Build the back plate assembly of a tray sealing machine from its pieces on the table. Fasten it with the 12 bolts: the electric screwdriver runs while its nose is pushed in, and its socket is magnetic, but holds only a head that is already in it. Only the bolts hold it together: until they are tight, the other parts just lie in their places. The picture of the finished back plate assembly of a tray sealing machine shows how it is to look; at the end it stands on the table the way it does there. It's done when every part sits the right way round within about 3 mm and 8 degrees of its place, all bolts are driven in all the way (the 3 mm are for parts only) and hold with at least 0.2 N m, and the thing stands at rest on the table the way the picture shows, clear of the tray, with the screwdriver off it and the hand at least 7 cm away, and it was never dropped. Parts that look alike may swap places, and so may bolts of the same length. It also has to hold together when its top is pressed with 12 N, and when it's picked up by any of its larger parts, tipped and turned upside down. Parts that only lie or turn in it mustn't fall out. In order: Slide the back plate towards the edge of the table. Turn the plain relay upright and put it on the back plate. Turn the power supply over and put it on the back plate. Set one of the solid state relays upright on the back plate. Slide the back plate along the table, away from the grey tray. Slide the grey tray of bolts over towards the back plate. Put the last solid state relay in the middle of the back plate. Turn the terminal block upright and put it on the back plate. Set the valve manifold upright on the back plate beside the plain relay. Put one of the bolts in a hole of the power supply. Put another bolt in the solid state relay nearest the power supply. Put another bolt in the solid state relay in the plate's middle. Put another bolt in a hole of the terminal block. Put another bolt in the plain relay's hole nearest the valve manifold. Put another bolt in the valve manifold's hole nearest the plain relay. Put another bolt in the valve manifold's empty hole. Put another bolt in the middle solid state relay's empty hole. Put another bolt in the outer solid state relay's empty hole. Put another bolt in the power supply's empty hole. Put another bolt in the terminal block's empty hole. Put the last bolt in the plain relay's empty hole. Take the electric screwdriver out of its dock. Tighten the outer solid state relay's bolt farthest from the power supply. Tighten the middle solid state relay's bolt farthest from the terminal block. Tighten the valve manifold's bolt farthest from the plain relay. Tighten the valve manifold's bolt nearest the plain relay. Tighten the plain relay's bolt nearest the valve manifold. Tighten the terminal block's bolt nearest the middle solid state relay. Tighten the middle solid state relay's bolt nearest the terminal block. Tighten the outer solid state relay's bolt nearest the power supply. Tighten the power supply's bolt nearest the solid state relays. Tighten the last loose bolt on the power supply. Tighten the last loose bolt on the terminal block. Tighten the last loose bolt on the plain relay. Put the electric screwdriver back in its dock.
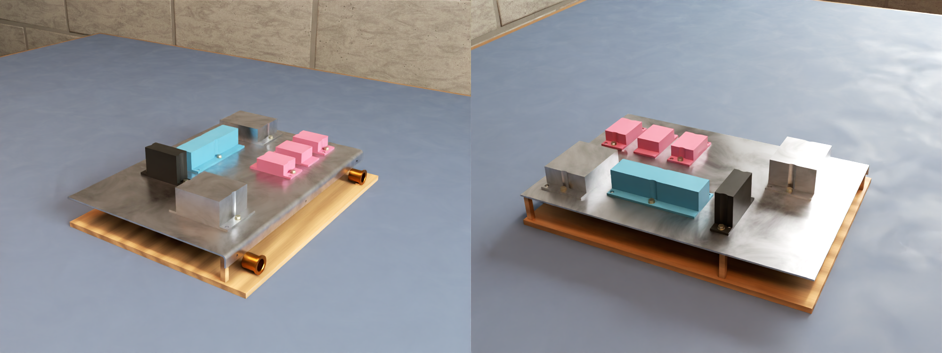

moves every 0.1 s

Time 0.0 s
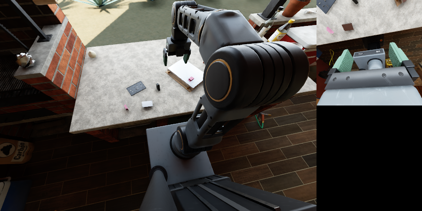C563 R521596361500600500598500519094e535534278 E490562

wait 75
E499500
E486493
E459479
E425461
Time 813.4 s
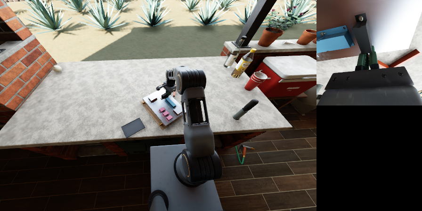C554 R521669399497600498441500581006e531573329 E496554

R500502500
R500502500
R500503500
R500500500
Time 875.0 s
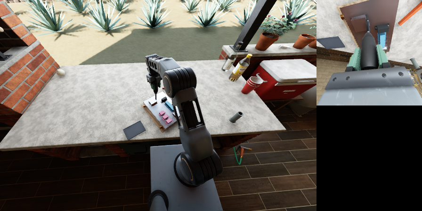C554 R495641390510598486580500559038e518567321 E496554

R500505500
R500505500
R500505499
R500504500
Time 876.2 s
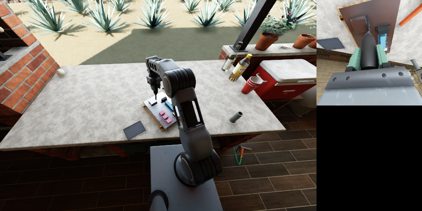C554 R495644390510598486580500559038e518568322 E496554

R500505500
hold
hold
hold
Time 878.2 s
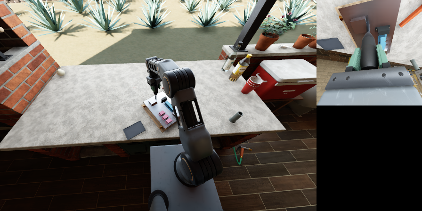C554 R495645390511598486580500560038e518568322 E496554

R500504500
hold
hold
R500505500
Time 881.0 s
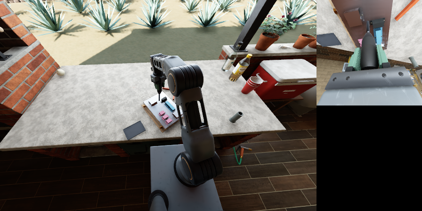C554 R503639388510598486580500559038e522562319 E496554

R515499494
R509500496
R504500498
hold
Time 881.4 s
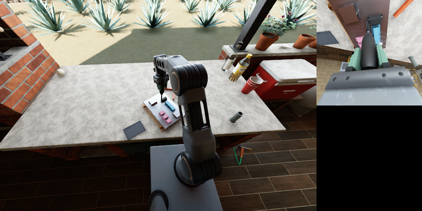C554 R507639386510598486580500559038e524560317 E496554

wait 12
R500500501
R500502502
R500504503
R500505502
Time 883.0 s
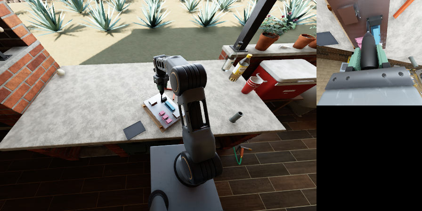C554 R507640387510598486580500559038e524561318 E496554

R500505501
R501504500
R501504499
R500505499
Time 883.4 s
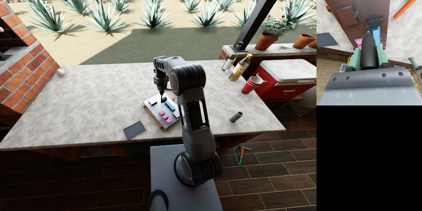C554 R507642387510598486580500559038e524562319 E496554

R500505500
hold
R500503500
R500503500
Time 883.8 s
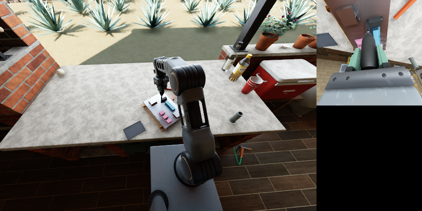C554 R507643387510598486580500559038e524562319 E496554

R500504500
hold
hold
R500504500
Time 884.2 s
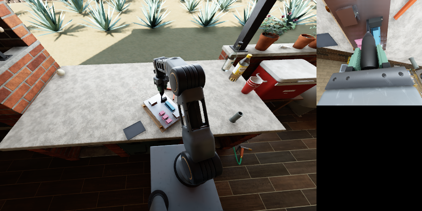C554 R507643387510598486580500559038e524562319 E496554

hold
R500504500
hold
R500504500
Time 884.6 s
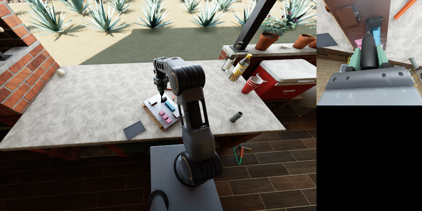C554 R507644387510598486580500559038e524562320 E496554

hold
R500504500
R500505500
hold
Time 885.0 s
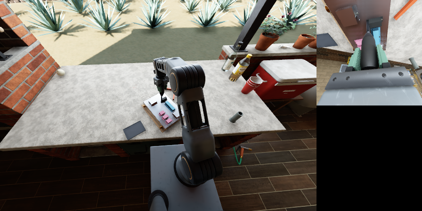C554 R507644387510598486580500559038e524562320 E496554

hold
hold
hold
hold
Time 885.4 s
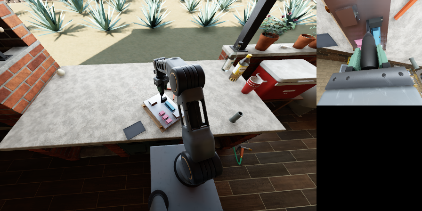C554 R507644387510598486580500559038e524562320 E496554

R500504500
R500505500
hold
hold
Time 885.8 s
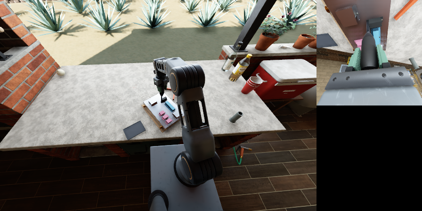C554 R507644387510598486580500559038e524563320 E496554

hold
hold
hold
R500505500
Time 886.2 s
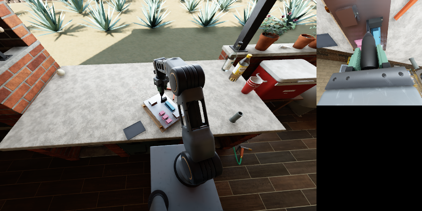C554 R507645387510598486580500559038e524563320 E496554

hold
hold
hold
hold
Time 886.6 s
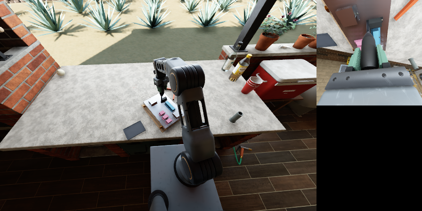C554 R507645387511598486580500560038e524563320 E496554

hold
hold
R500505500
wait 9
R500504500
R500503500
R500501500
R500498500
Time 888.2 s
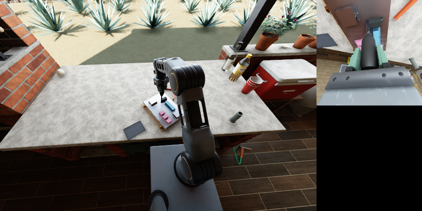C554 R507644387510598486580500559038e524562320 E496554

R500496500
R499493499
R499490499
R498489499
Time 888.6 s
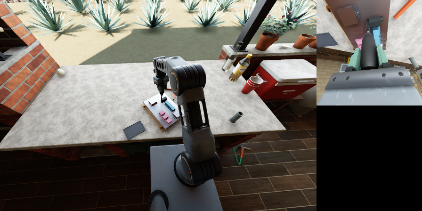C554 R507642387510598486580500559038e524561318 E496554

R499492499
R499493499
R500489499
R501481499
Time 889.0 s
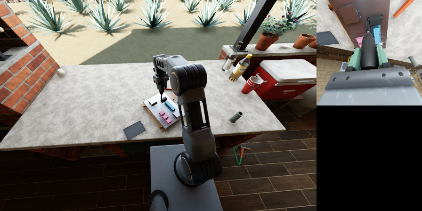C554 R506639387510598486580500559038e524560317 E496554

R504477496
R510477489
R517482482
R524490475
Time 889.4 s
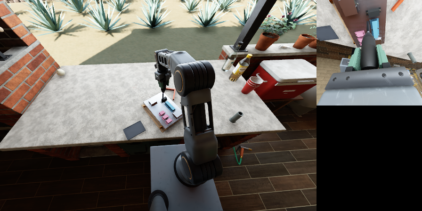C554 R511630382510598486580500559038e527554311 E496554

R525500473
R522509477
R516515484
R509518492
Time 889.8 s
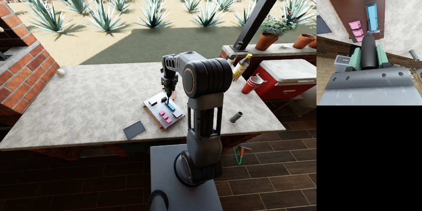C554 R520633373510598486580500559038e531548304 E496554

R503517497
R501513499
R500507499
R500502500
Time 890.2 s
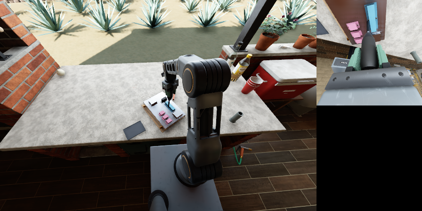C554 R521639372510598486580500559038e531549306 E496554

hold
hold
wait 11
R501501501
R501503502
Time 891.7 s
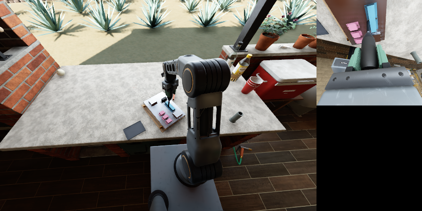C554 R521639372510598486580500559038e531550306 E496554

R501504501
R501504500
R500504500
R500504500
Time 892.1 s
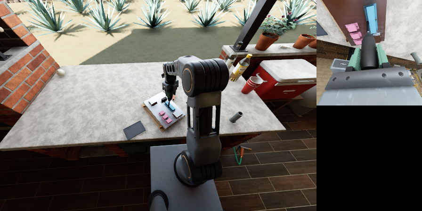C554 R521642372510598486580500559038e531550307 E496554

R500504500
R500504500
R500505500
R500505500
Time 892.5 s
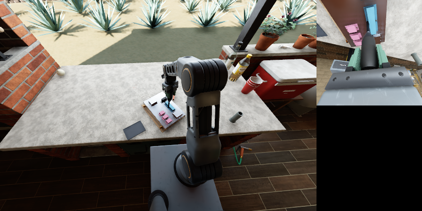C554 R521643373510599486580500559038e531551308 E496554

hold
hold
R500504499
hold
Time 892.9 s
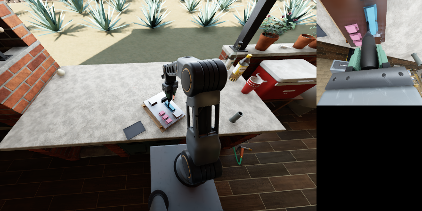C554 R521644373510598486580500559038e531551308 E496554

hold
hold
R500504500
hold
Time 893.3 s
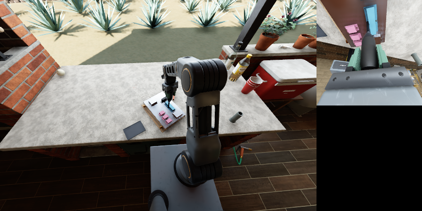C554 R521644373510599486580500559038e531551309 E496554

hold
hold
hold
R500504500
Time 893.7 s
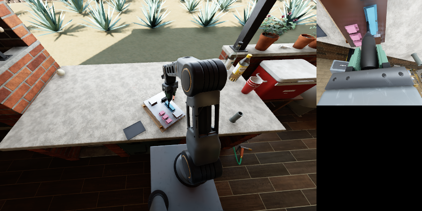C554 R521644373510598486580500559038e531551309 E496554

hold
R500504499
hold
hold
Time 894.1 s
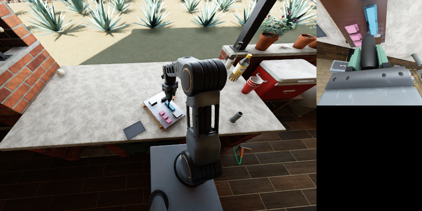C554 R521644373510599486580500559038e531551309 E496554

R500504500
hold
hold
hold
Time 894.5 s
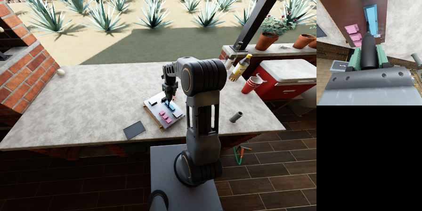C554 R521644373510598486580500559038e531551309 E496554

R500504500
hold
R500504500
hold
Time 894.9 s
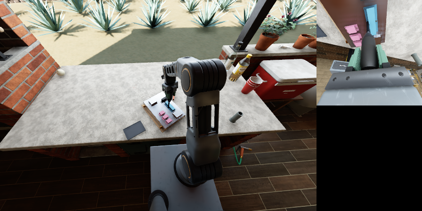C554 R521644373510598486580500559038e531551309 E496554

R500504499
hold
R500504500
hold
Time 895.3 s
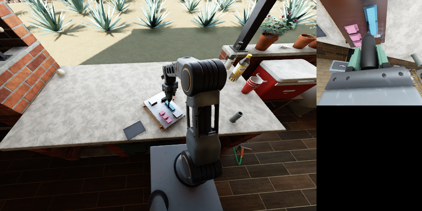C554 R521645373510598486580500560038e531551309 E496554

hold
R500504499
hold
hold
